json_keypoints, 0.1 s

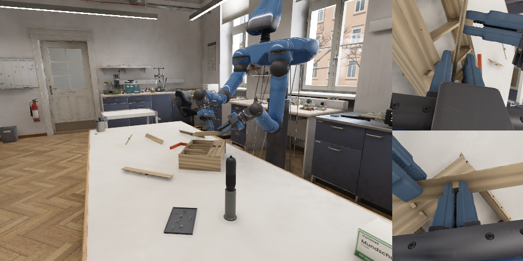R 583 269 205, -6 51 -86, 88 42 19, 7. L 521 269 199, 72 -44 -54, 15 -66 74, 20. Base. Camera 1129 1381 501, -37 -90 -23, -92 38 -2
{"right": {"points": [590.7, 207.3, 307.7, 571.6, 263.4, 202.5, 595.2, 274.7, 207.6]}, "left": {"points": [435.4, 321.2, 263.8, 524.4, 255.6, 213.2, 518.3, 281.8, 184.0]}, "base": [0.0, 0.0, 0.000]}

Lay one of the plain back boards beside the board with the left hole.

{"right": {"points": [590.9, 207.1, 308.4, 574.9, 264.8, 203.8, 592.6, 273.3, 207.7]}, "left": {"points": [428.2, 325.8, 268.6, 517.1, 260.1, 217.8, 511.0, 286.3, 188.7]}, "base": [0.0, 0.0, 0.001]}
